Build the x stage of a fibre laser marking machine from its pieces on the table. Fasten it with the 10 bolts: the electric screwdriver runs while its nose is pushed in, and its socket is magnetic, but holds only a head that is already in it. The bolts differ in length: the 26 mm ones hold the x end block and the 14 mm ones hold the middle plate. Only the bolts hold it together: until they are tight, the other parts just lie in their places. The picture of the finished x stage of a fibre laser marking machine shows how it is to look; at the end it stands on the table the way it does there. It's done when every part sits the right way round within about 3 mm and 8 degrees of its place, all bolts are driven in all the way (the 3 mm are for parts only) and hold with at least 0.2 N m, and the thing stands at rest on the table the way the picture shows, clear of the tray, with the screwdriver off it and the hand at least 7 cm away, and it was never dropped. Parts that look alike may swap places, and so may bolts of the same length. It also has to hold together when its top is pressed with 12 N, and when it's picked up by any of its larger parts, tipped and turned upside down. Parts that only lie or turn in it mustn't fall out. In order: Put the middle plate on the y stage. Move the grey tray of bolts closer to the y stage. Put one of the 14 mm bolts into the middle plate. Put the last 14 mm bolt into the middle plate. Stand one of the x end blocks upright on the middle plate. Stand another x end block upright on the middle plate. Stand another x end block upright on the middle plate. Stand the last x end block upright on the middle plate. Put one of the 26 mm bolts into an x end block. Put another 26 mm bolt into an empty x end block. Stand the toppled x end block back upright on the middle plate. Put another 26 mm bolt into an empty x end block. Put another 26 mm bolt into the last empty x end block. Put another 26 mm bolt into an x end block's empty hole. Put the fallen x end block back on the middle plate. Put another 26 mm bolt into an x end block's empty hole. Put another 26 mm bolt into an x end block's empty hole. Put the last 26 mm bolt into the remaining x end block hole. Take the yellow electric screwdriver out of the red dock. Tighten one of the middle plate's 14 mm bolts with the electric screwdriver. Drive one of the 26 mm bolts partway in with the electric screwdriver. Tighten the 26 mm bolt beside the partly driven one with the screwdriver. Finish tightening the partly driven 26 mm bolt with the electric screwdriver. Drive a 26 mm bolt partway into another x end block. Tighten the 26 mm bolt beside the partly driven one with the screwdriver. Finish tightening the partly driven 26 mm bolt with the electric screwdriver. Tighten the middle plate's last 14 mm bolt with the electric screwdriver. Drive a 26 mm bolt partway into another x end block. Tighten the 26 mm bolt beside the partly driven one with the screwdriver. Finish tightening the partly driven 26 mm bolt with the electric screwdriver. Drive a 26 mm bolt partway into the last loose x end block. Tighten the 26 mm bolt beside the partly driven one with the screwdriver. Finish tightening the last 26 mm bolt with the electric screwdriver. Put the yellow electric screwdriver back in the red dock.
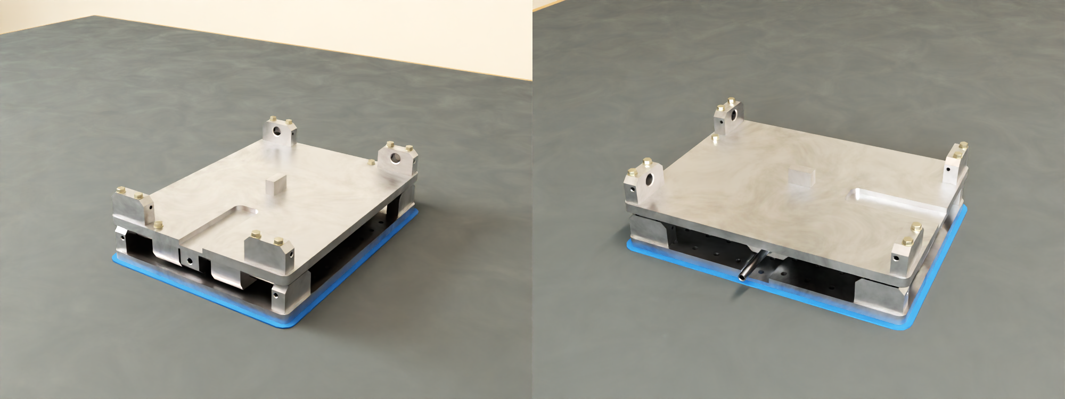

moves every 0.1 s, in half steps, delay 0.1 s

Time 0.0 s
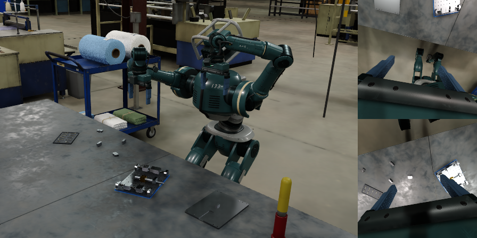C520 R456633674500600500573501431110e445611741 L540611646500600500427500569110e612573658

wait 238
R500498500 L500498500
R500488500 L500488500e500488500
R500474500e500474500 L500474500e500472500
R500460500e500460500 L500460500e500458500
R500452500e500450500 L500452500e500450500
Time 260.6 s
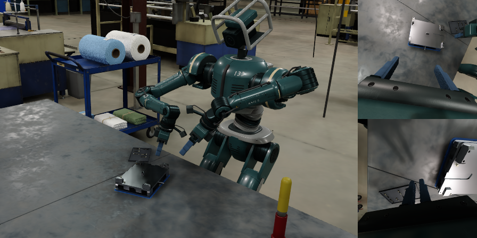C520 R480690650474596502493500400011e459641717 L511648575449583522540500592090e609577572

B500508500
hold
hold
hold
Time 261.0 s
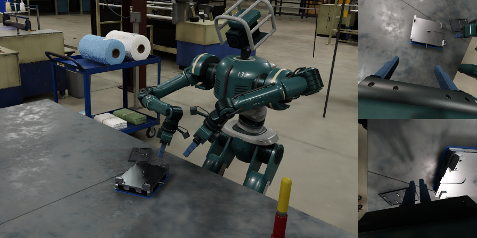C520 R482690648474596502493500400011e463641714 L514648573449583522540500592090e612577569

hold
hold
hold
hold
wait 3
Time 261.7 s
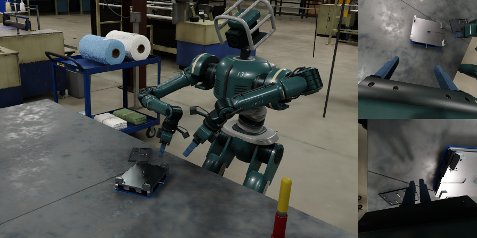C520 R482690648474596502493500400011e463641714 L514648573449583522540500592090e612577570

hold
R500498500500502500504
R498494498500508498500e496492496
R496488496498518496500e493482491
R493480493496532496500e489474487
R489474491497544494506e489470485
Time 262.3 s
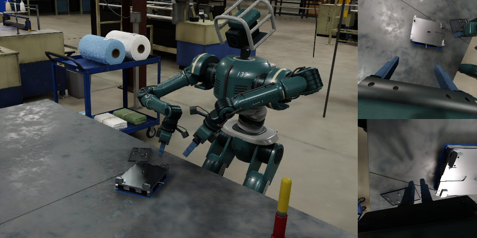C520 R482689647475597503486500401015e462639713 L514647573449583522540500592090e612577570

R481472486499554492500e490466479
R476474479499560494505e490468477
R474480477499560494500e492466475
R470486477501560494505
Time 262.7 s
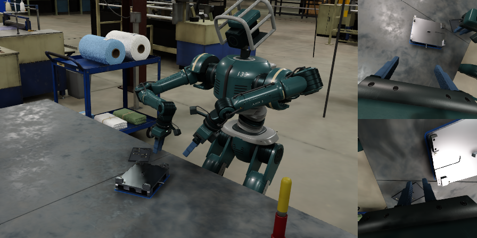C520 R478683645482598510450500413026e460632709 L514648573449583522540500592090e612577570

R468490475502560496500e499480474
R470494475504560498505e499474470
R468494475504560498500
R468496475506560499505
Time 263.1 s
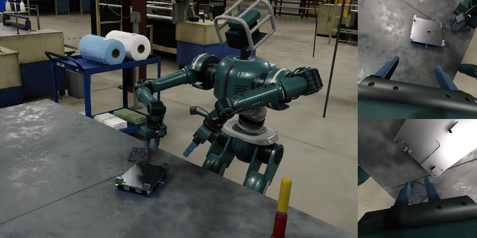C520 R471681640492598518417503445036e459627703 L514648573449583522540500592090e612577570

R466500477508560501500
R466506477508560503500e509492467
R468510477510560503500
R472514479510556505500
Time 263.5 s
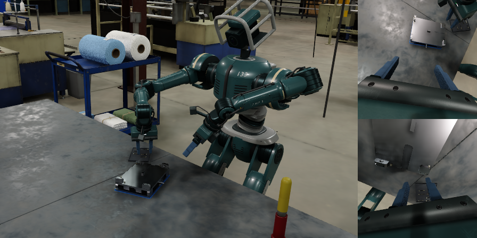C520 R465681635502597525401505488041e461626696 L514648573449583522540500592090e612577569

R477518486510550505500
R483518490510540505504
R490514495508528503500
R496510498504516502500
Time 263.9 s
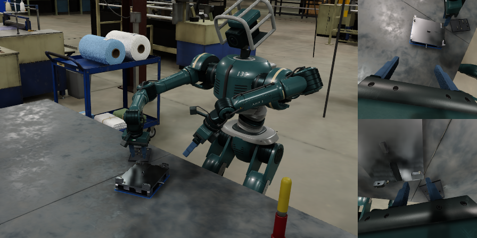C520 R460684632509595530403501526041e464626688 L514648573449583522540500592090e612577569

R498504498500506502497
R500502500500502500500
R500500500
hold
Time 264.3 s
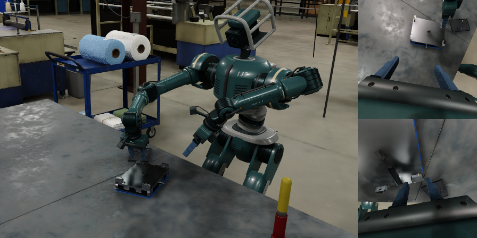C520 R459685631511594531406500534042e465627687 L514648573449583522540500592090e612577569

hold
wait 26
R502506500
R502512502
R502520504
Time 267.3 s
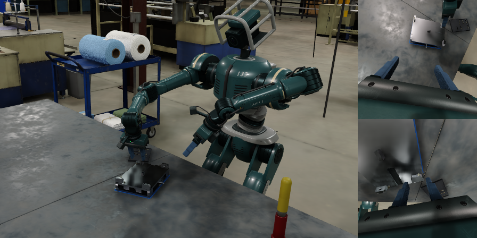C520 R459686631511594531406500533042e465627687 L514648573449583522540500592090e612577569

R502524504500498500500
R504522502
R504518502
R502512502
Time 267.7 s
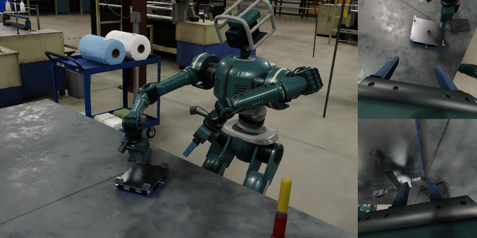C520 R460690632511594531405500533042e466629687 L514648573449583522540500592090e612577569

R500508502502500500477
R500504502
R500502500500500500500
hold
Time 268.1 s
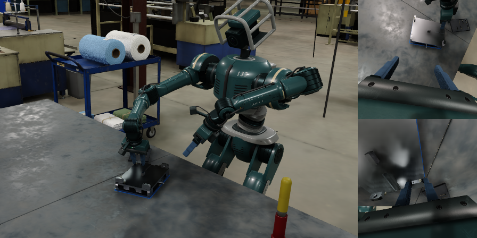C520 R460692632511594532405500532031e466630687 L514648573449583522540500592090e612577569

hold
hold
hold
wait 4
Re496492502
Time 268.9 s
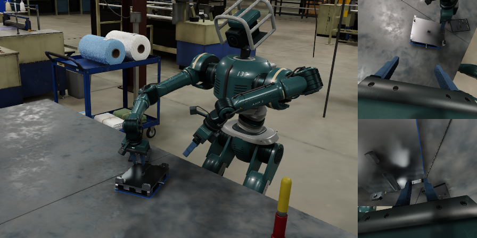C520 R460692632511594532405500533031e466630687 L514648573449583522540500592090e612577569

hold
hold
hold
hold
hold
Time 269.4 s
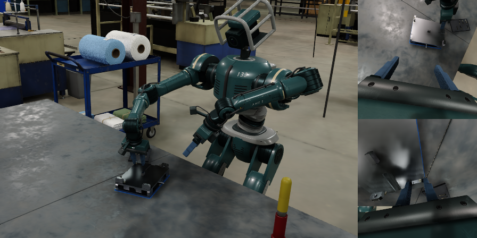C520 R460692632511594532405500533031e466629687 L514647573449583522540500592090e612578570

hold
hold
hold
hold
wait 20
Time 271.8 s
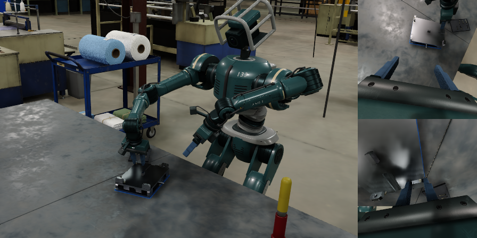C520 R460692632511594532405500533031e466629687 L514648573449583522540500592090e612578570

R500498500 L498498504
R500496502 L491492509502500502500
R500492502494500501500 L480492522503500506500
R500488500485500505500 L466500537505500511500
R500488502477500508500 L457512548505500513500
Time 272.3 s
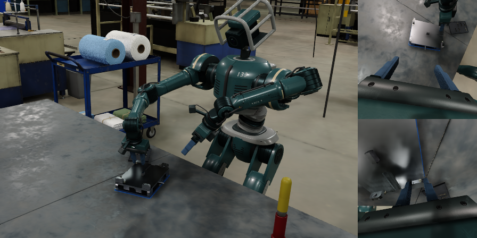C520 R460692633510595530405500533031e465628689 L511646575447582523540500592090e611577570

R500492502469502511500 L453526552505500513500
R500494504462502514500 L459530546505500511500
R502494504460500514500 L473526531503500508500
R502492504460500514500 L484516517501500506500
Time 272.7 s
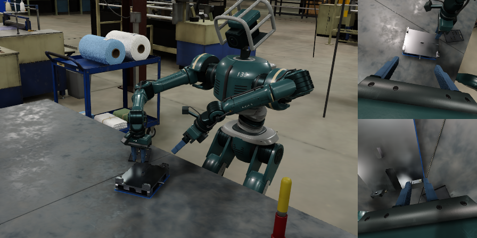C520 R460690633502600509406499533031e460628702 L502651586440576526540500592090e604580569

R502492504460500514500
R502496504460500514500
R502496502460500514500
R502496502460502514500
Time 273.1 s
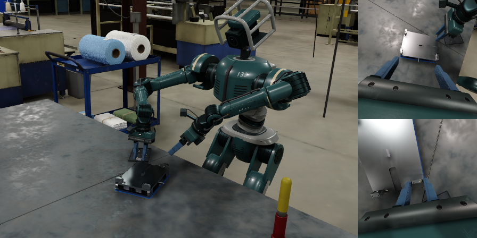C520 R460688634491597479406498534031e457629719 L500653588438574527540500592090e602581569

R502498504458502514500
R501498506458500514500
R502496504460500514500
R500496502460500516500
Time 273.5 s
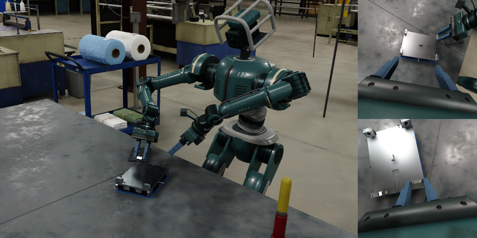C520 R460688635481585450406499535031e459631735 L500653588438574527540500592090e602581569

R500498502460500516500
R504500500465498513500e529532547
R504500500475498508500e544560541
R504498498481498506500e563586534
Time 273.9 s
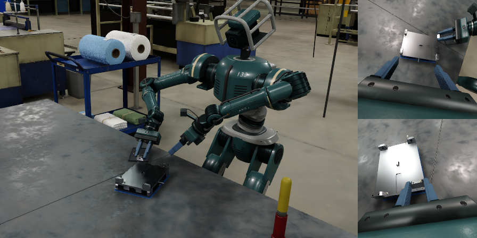C520 R461687635473565429406499535031e464636746 L500653588438574527540500592090e602581569

R500500502483500506500e581598532
R495502506485502507500e586588527
R495502506483504506500e587576519
R498502504475502510500e603578516
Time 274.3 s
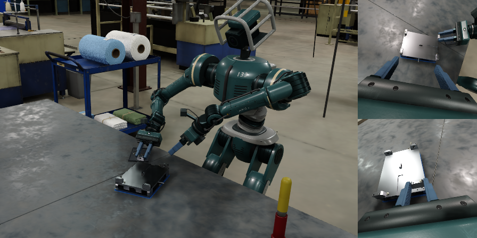C520 R461687635471554421406499534031e480654753 L500653588438574527540500592090e602581569

R497504506471502511500e607568515
R497504506475502510500
R500500502483502506500e544522504
R500500500492500503500
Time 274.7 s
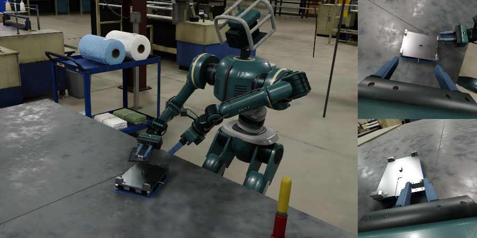C520 R461688636467536413406499535031e498667756 L500653588438574527540500592090e602581569

hold
hold
hold
hold
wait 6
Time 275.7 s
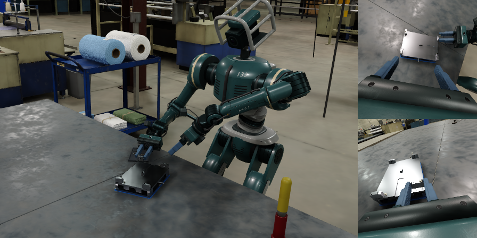C520 R461688636467533412406499535031e501668756 L500653588438574527540500592090e602581569

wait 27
R500502500
R500506500
R500508500
R500510500
R500510498502502500500
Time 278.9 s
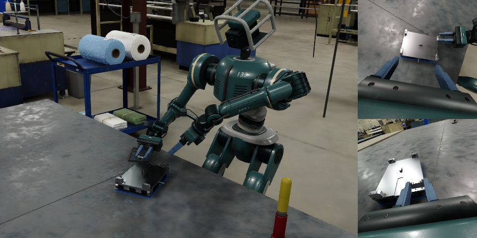C520 R461689636467533412406499535031e501668756 L500653588438574527540500592090e602581569

R500508498
R500506500
R500506500
R500504500
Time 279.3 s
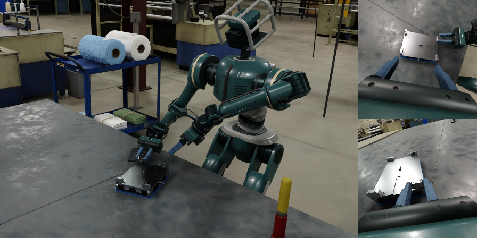C520 R461691636466533412407499536031e502669755 L500653588438574527540500592090e602581569

R500504500
hold
R500506500
R500500500500500500500
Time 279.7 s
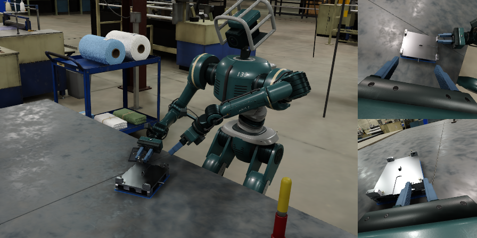C520 R461691636466533412407499536031e502669755 L500653588438574526540500592090e602581569

hold
hold
hold
hold
